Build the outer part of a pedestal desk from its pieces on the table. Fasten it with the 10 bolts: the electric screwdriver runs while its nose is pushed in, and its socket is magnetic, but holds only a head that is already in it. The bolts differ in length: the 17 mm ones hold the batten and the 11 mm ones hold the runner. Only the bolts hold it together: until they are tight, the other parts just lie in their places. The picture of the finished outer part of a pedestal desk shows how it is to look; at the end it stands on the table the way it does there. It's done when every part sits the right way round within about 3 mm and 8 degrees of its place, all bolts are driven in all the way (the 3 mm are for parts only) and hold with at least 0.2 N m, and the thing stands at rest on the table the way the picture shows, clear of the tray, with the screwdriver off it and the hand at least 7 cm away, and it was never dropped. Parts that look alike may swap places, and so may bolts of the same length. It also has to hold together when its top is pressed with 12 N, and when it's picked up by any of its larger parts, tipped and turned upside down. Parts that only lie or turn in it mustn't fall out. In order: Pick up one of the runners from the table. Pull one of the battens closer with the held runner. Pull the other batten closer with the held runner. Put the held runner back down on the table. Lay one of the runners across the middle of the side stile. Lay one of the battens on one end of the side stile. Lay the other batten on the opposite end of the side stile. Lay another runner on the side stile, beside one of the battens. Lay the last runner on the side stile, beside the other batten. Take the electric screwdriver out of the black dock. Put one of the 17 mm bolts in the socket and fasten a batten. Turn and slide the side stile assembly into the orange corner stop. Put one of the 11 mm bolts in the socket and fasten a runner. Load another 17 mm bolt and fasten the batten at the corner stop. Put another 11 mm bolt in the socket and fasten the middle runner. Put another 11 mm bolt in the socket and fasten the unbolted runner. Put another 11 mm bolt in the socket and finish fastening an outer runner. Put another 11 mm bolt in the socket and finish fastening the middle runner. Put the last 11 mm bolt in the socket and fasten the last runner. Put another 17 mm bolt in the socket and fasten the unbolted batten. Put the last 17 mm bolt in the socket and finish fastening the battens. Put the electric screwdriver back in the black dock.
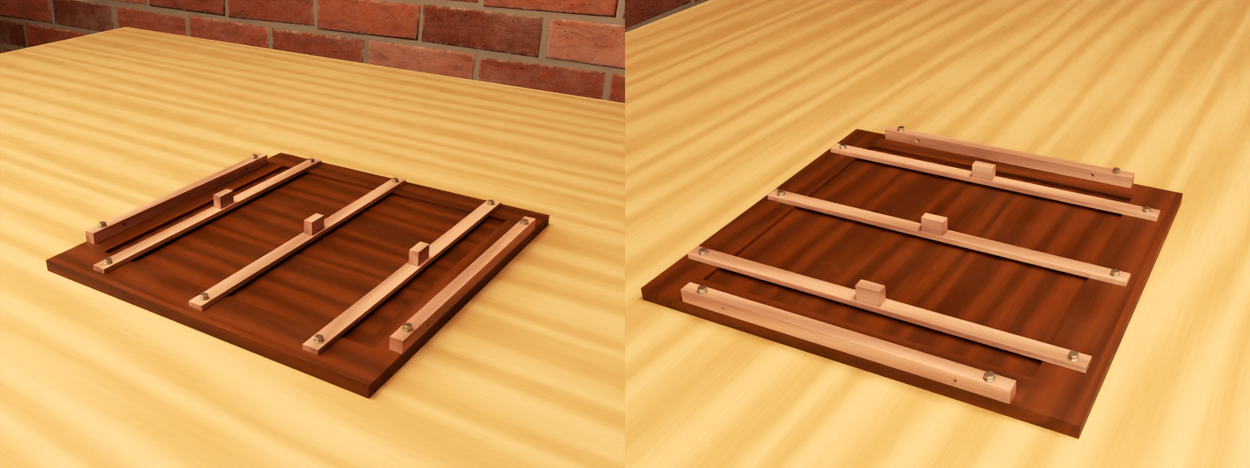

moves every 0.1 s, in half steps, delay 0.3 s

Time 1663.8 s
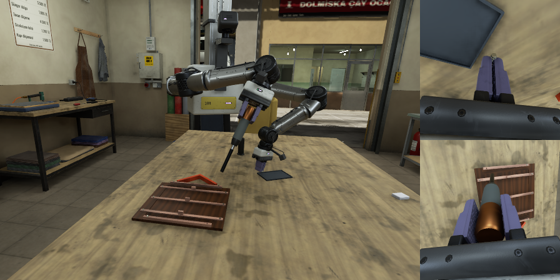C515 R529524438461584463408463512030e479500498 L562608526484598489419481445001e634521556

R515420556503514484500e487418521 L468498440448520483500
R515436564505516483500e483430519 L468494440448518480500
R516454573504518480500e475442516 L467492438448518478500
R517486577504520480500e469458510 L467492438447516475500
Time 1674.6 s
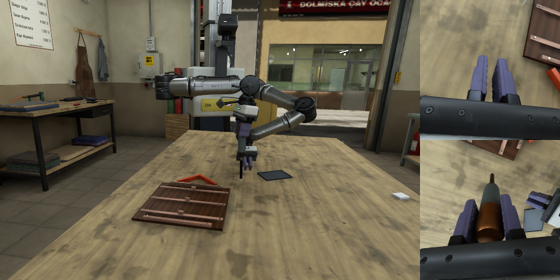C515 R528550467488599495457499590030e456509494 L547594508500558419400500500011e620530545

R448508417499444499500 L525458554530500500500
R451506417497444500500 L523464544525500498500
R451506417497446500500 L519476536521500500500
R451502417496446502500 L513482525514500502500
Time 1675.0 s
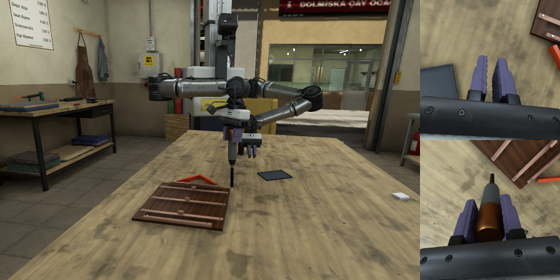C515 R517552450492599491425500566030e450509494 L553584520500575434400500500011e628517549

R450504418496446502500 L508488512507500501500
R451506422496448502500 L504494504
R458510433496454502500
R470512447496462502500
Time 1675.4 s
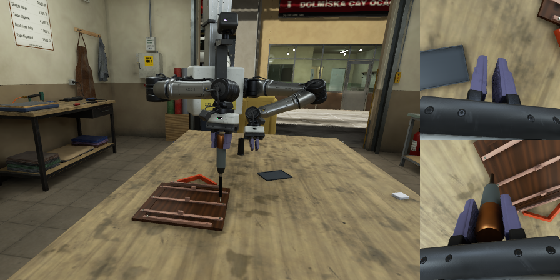C515 R507554433496599487406501533030e449510494 L556580525500582442400500500011e632511552

R482512463497472500500
R493508478497482500500
R496506489
R500502497500496500500
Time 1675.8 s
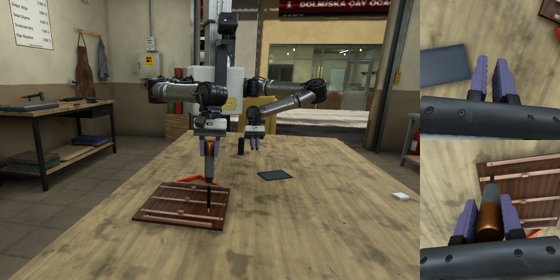C515 R500556421499599484400500506030e451512494 L556580525500582442400500500011e632511553

hold
hold
hold
hold
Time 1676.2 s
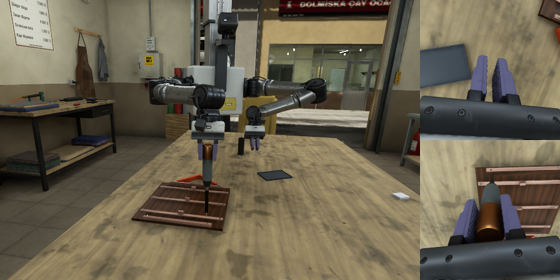C515 R499557420500599484400500502030e452513494 L556580525500582442400500500011e632511552

hold
hold
hold
hold
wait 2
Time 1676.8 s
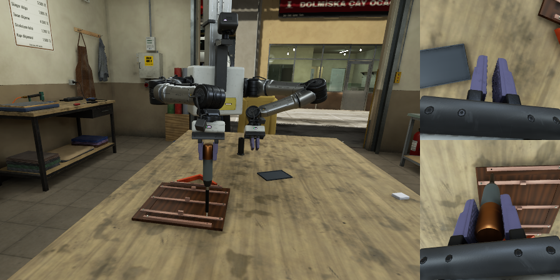C515 R499557420500599484400500502030e452513494 L556580525500582442400500500011e632511552

hold
hold
hold
hold
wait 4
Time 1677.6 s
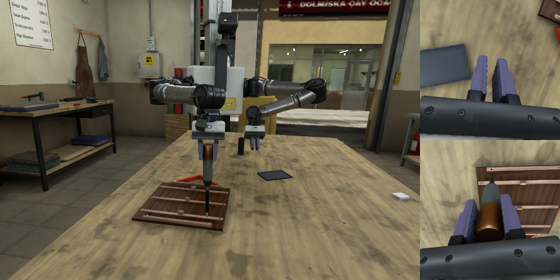C515 R499557420500599484400500502030e452513494 L556580525500582442400500500011e632511552

hold
hold
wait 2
R500500497
R501502496
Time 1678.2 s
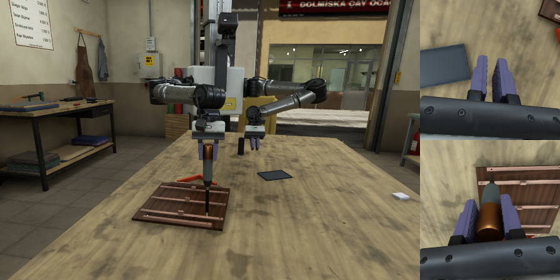C515 R499557420500599484400500502030e452513494 L556580525500582442400500500011e632511552

R501506496
R501508496
R500510494
R501508493
R501508493
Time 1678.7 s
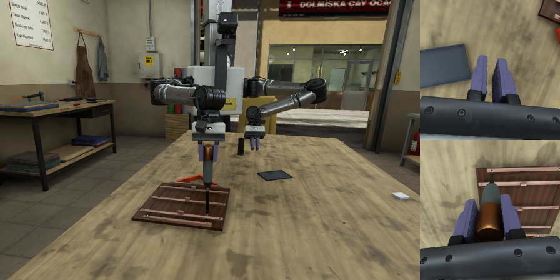C515 R500559419500599484400500502030e453514494 L556580525500582442400500500011e632511552

R501508496
R501508496
R500508497
R499508499
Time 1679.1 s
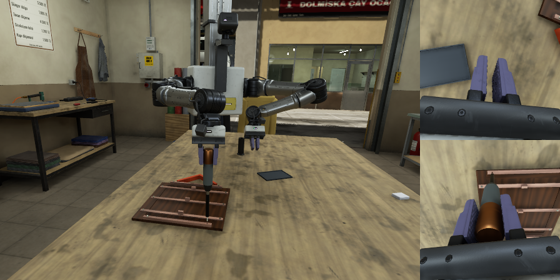C515 R500561418500599484400500502030e455515494 L556580525500582442400500500011e632511552

R500506500
R500506500
R503506500
R501508499
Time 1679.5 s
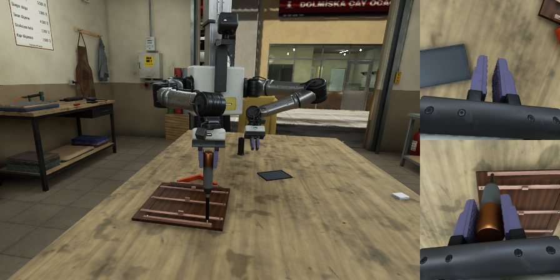C515 R500563418500599484400500502030e456516494 L556580525500582442400500500011e632511552

R500508500
R499508499
R500498500
R500498500
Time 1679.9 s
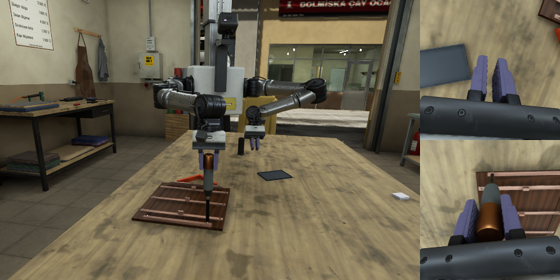C515 R500565418500599484400500502030e456517494 L556580525500582442400500500011e632511552

hold
hold
hold
hold
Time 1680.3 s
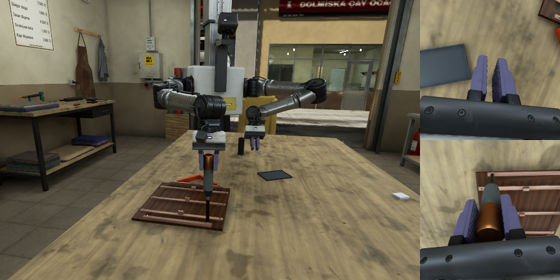C515 R500565418500599484400500502030e456517494 L556580525500582442400500500011e632511552

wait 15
R500500500
R499502499
R496504499
R493504496
R499502499
R509502502
R504502504
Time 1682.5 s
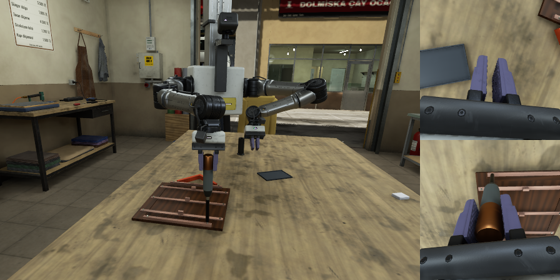C515 R500565418501599484400501502030e456517494 L556580525500582442400500500011e632511552

R494502500
R494500498
R504500498
R504500501
